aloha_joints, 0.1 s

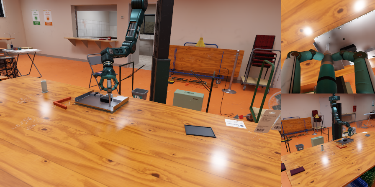R joints -56 18 74 29 -62 134, 293 405 120, -3 1 -100, 10 -100 -1, 24, tips 0 -21 135, 16 9 134, -18 11 134. Torso joints 816. Base. Camera 231 1474 494, -12 -93 -34, -99 11 5
[-0.973, 0.319, 1.284, 0.511, -1.090, 2.337, 0.16, 0.000, -0.021, 0.135, 0.016, 0.009, 0.134, -0.018, 0.011, 0.134, 0.816, 0.000, 0.000, 0.000]

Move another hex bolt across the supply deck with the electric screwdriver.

[-0.973, 0.320, 1.281, 0.511, -1.089, 2.337, 0.06, 0.000, -0.011, 0.128, 0.005, 0.008, 0.130, 0.002, 0.000, 0.114, 0.816, 0.000, 0.000, 0.000]
